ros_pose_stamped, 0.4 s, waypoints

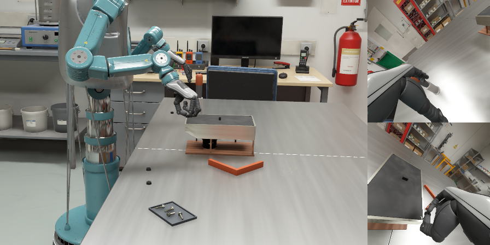R 304 -501 893, 3 -3 -100, 71 -71 4, 4, tips 18 33 106, 18 59 108, 7 45 63. L 346 -15 942, 0 0 -100, -100 0 0, 96, tips 15 12 123, 21 -106 124, 4 -106 125. Base. Camera -12 -2102 1323, 18 95 -26, 98 -18 2
right_pose: {position: {x: 0.3040, y: -0.5011, z: 0.8934}, orientation: {x: 0.924, y: 0.382, z: 0.007, w: 0.020}}
right_gripper: {position: 0.0037}
right_thumb: {thumb_x: 0.0178, thumb_y: 0.0332, thumb_z: 0.1063}
right_index: {index_x: 0.0182, index_y: 0.0587, index_z: 0.1081}
right_middle: {middle_x: 0.0066, middle_y: 0.0450, middle_z: 0.0626}
left_pose: {position: {x: 0.3464, y: -0.0153, z: 0.9423}, orientation: {x: 0.707, y: -0.707, z: 0.000, w: 0.000}}
left_gripper: {position: 0.0960}
left_thumb: {thumb_x: 0.0152, thumb_y: 0.0120, thumb_z: 0.1231}
left_index: {index_x: 0.0212, index_y: -0.1056, index_z: 0.1243}
left_middle: {middle_x: 0.0041, middle_y: -0.1062, middle_z: 0.1253}
base: {forward: 0.0000, left: 0.0000, turn_left: 0.000}

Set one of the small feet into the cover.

right_pose: {position: {x: 0.3040, y: -0.5011, z: 0.8894}, orientation: {x: 0.924, y: 0.382, z: 0.008, w: 0.021}}
right_gripper: {position: 0.0013}
right_thumb: {thumb_x: 0.0175, thumb_y: 0.0367, thumb_z: 0.1036}
right_index: {index_x: 0.0191, index_y: 0.0530, index_z: 0.1044}
right_middle: {middle_x: 0.0066, middle_y: 0.0450, middle_z: 0.0629}
left_pose: {position: {x: 0.3466, y: -0.0157, z: 0.9421}, orientation: {x: 0.707, y: -0.707, z: 0.000, w: 0.000}}
base: {forward: -0.0001, left: -0.0001, turn_left: 0.000}
